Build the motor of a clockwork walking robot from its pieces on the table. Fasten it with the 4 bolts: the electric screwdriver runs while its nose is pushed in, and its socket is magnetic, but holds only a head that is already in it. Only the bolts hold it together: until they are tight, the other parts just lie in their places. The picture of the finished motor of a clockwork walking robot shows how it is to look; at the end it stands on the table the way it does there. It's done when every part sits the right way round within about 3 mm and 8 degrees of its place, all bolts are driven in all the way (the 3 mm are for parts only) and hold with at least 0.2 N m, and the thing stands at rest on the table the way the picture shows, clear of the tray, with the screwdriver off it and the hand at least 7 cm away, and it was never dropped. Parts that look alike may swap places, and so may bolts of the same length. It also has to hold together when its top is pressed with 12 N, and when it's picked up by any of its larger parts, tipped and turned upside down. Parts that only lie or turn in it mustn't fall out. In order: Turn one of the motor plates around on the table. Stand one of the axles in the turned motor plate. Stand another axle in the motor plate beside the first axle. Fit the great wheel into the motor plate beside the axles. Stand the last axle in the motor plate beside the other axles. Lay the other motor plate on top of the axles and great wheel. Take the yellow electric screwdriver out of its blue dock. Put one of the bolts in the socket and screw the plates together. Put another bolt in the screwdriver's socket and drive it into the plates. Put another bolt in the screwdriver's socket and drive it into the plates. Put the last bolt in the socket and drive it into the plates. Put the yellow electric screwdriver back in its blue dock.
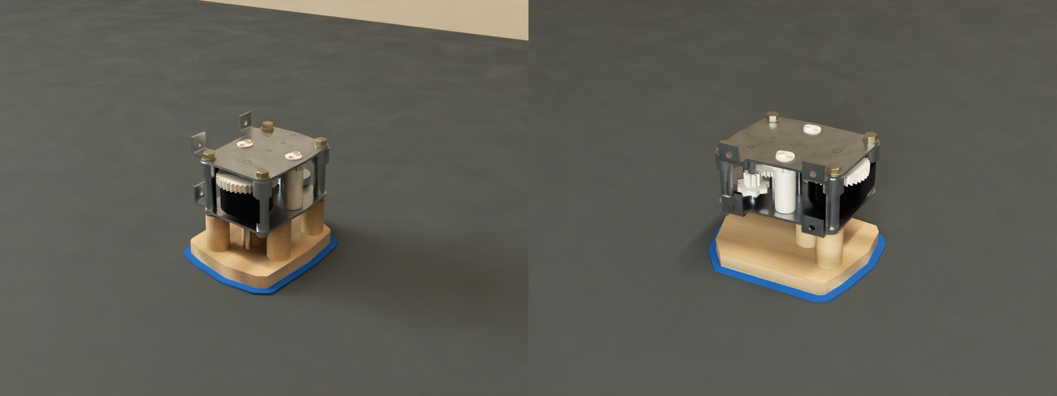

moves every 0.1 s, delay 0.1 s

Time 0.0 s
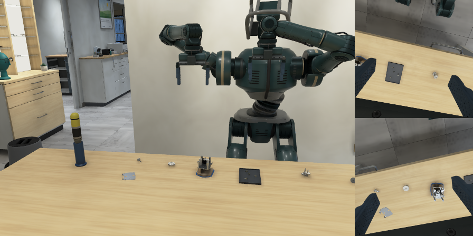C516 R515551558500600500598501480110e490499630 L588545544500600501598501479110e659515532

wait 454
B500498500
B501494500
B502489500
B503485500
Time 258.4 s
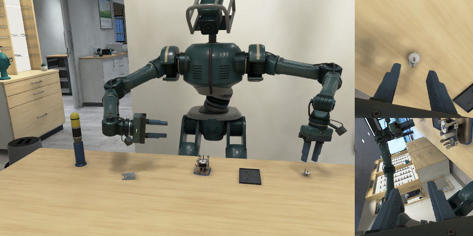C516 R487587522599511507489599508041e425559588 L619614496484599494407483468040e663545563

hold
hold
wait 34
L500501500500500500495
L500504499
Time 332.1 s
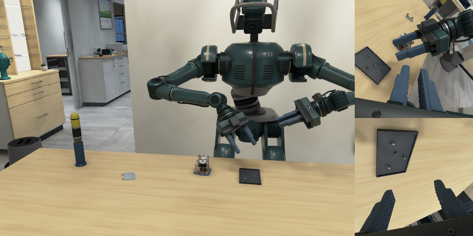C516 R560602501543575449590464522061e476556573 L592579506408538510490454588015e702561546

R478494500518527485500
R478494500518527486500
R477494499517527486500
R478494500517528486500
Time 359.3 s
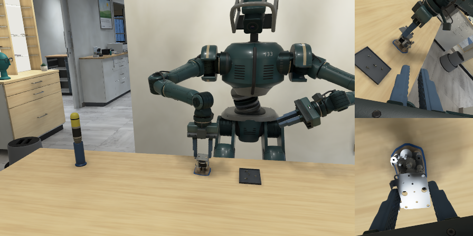C516 R520612506499600499598501480044e478550569 L592579506408538510490454588015e702561546

R502502510493499502500
R502502510493499502500
R502502507495499501500
R501503504
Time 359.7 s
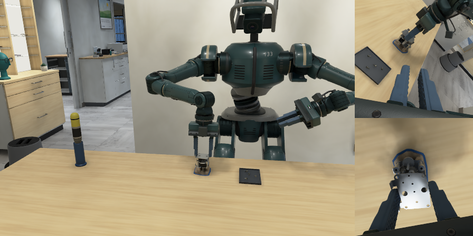C516 R521612511496599489598502482044e474550574 L592579506408538510490454588015e702561546

R500503501
R500502500
hold
hold
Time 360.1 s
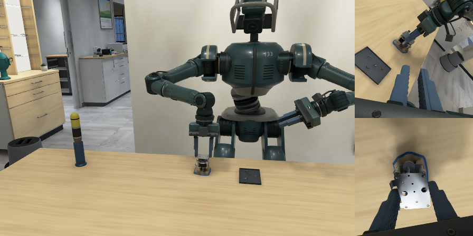C516 R521613511496599488598502482044e474551574 L592579506408538510490454588015e702561546

hold
hold
R500500500
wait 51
R500500500500499500500
R500500500500498500500
R500501500
R500502500
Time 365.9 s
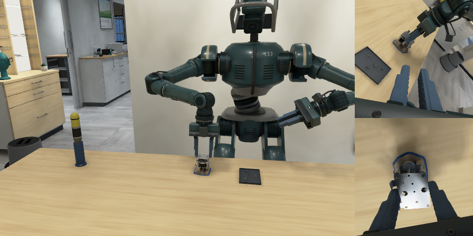C516 R521614511496599488599502484044e474551574 L592579506408538510490454588015e702561546

R500502500
R500502500
hold
R500501500
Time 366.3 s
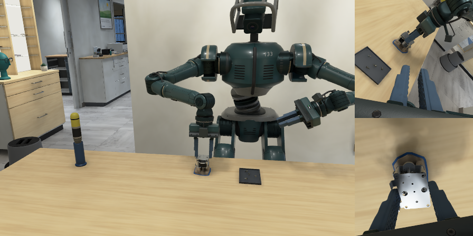C516 R521614511496599488599502484044e474551574 L592579506408538510490454588015e702561546

hold
hold
hold
hold
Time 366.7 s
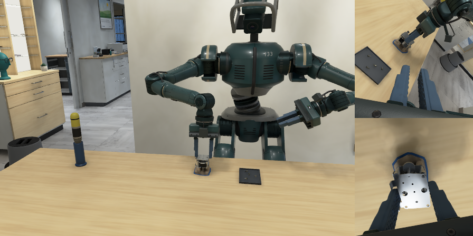C516 R521614511496599488599502484044e474551574 L592579506408538510490454588015e702561546

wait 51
R500500500
R500499500
R500498500499500501500
R500498500497501502500
R500499501496501502500
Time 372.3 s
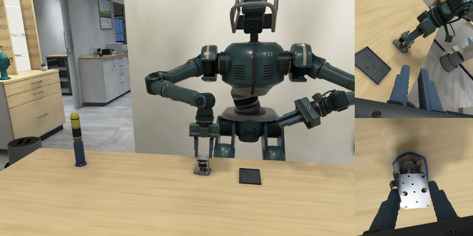C516 R521614511495599487599503483044e474551574 L592579506408538510490454588015e702561546

R500500501498501501500
hold
hold
hold
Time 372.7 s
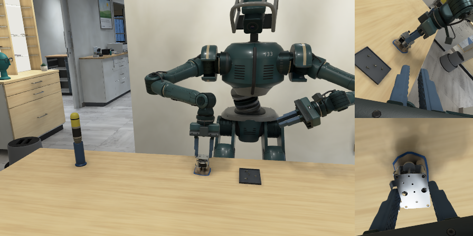C516 R521614511494599485598504483044e474551574 L592579506408538510490454588015e702561546

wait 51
R500500500500499500500
R500500500500498501500
R500501500
hold
R500502500
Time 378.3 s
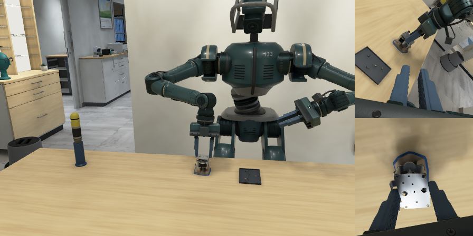C516 R521614511493599485599505484044e474551574 L592579506408538510490454588015e702561546

hold
R500501500
hold
hold
hold
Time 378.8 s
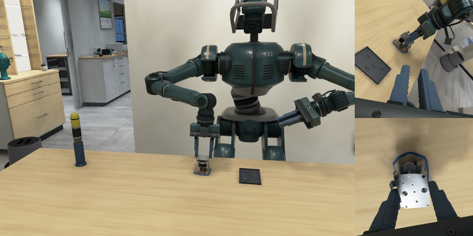C516 R521614511493599485599505484044e474551574 L592579506408538510490454588015e702561546

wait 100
R500501500
R500502500
R500503500
hold
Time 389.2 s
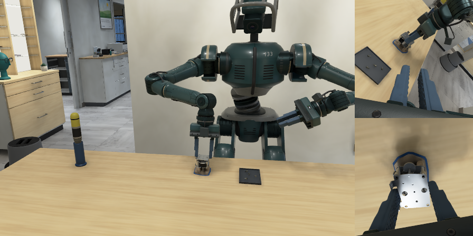C516 R521614511493599485599505484044e474551574 L592579506408538510490454588015e702561546

R500504500
hold
R500503500
hold
hold
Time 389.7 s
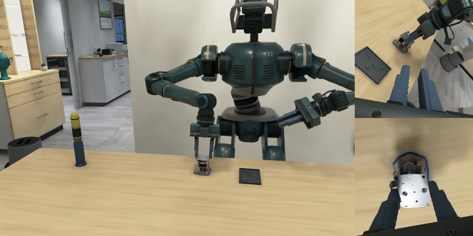C516 R521615511493599485599505484044e474551574 L592579506408538510490454588015e702561546

hold
hold
hold
hold
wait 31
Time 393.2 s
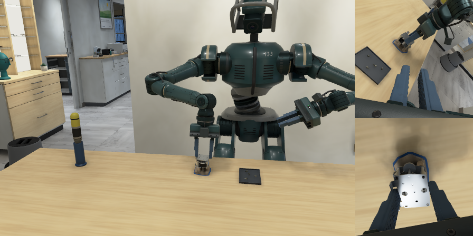C516 R521615511493599485599504484044e474551574 L592579506408538510490454588015e702561546

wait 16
R500503500
hold
hold
hold
hold
hold
hold
hold
hold
hold
Re501507501
hold
hold
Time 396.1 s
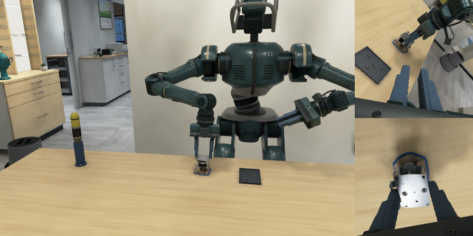C516 R521615511493599485599504484044e474552574 L592579506408538510490454588015e702561546

hold
hold
hold
hold
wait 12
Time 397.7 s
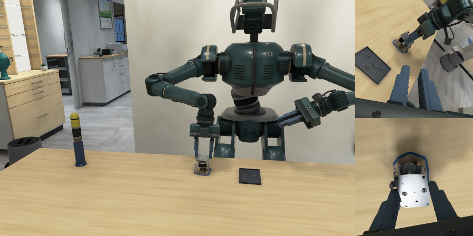C516 R521615511493599485599505484044e474553575 L592579506408538510490454588015e702561546

hold
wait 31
R500501500
R500500500
R500498500
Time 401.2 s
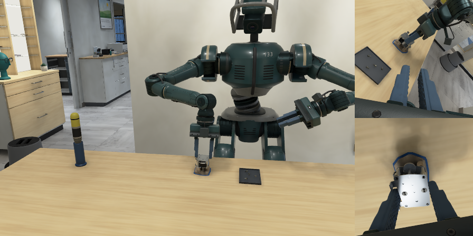C516 R521615511493599485599505484044e474553575 L592579506408538510490454588015e702561546

R500495499
R500494496501500499500
R499495493502500498500
R498496491502501498500
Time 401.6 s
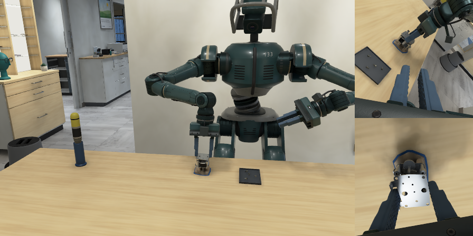C516 R521613510494599486599503484044e474552574 L592579506408538510490454588015e702561546

R498496490502501498500
R499497492502501498500
R499499495
hold
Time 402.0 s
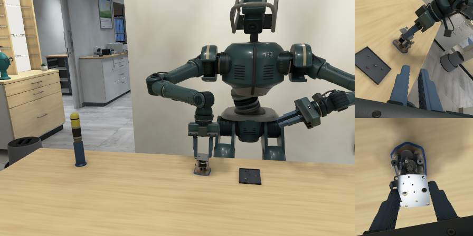C516 R521612507497599489599501483044e475551572 L592579506408538510490454588015e702561546

R500500499
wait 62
R500500501
R500500502499500500500
R501500504497500501500
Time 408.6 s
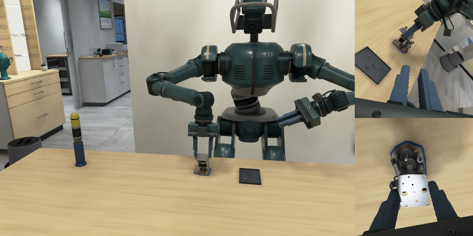C516 R520612507497599488599501483044e475551572 L592579506408538510490454588015e702561546

R501501507494500503500
R501501510492500503500
R502502510492500502500
R502503507494500502500
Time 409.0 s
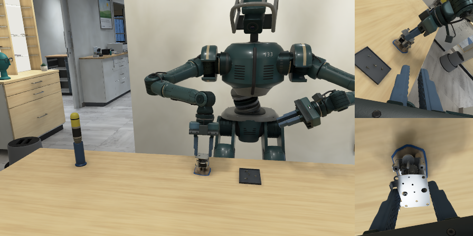C516 R521612510493597478598503483044e473552576 L592579506408538510490454588015e702561546

R501504504
hold
R500502500
hold
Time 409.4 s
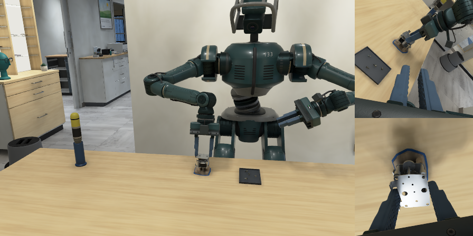C516 R521613511492597476598504483044e472552577 L592579506408538510490454588015e702561546

hold
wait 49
R500500500500499500500
R500500500500498500500
R500501500
